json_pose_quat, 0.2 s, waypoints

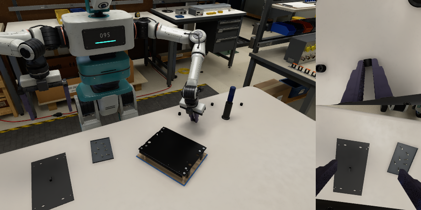R 379 -302 261, 0 0 -100, 0 100 0, 128. L 415 395 18, -21 37 -91, 87 50 0, 16. Base. Camera 1187 -244 782, -73 38 -57, 45 89 2
{"right": {"position": [0.379, -0.302, 0.261], "rotation": [0.002, 0.000, -1.000, 0.002], "gripper": 0.128}, "left": {"position": [0.415, 0.395, 0.018], "rotation": [0.188, -0.488, -0.846, -0.109], "gripper": 0.016}, "base": [0.000, 0.000, 0.000]}

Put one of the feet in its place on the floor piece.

{"right": {"position": [0.380, -0.301, 0.262], "rotation": [0.002, 0.000, -1.000, 0.003]}, "left": {"position": [0.416, 0.395, 0.017], "rotation": [0.183, -0.487, -0.847, -0.107], "gripper": 0.026}, "base": [0.001, 0.000, 0.000]}
